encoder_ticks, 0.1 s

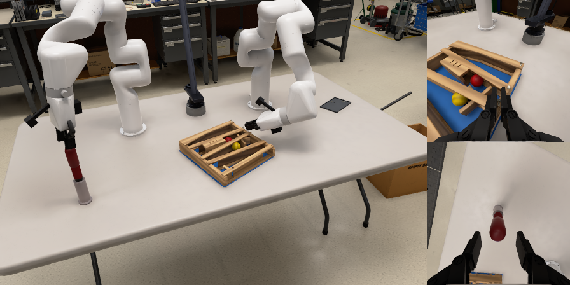R joints -8 0 -18 113 -6 61 45, 501 -566 261, 5 -13 -99, -93 -37 0, 58. L joints 11 26 -8 122 47 88 -157, 375 138 89, -61 -66 -44, -73 68 -1, 6. Camera 1566 -414 833, -81 26 -53, 33 94 -4
1962,2049,1838,3332,1977,2746,2562,58,2176,2346,1960,3434,2578,3046,256,6

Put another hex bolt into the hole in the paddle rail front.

1963,2049,1838,3332,1977,2746,2563,58,2210,2282,1960,3483,2565,2970,286,0
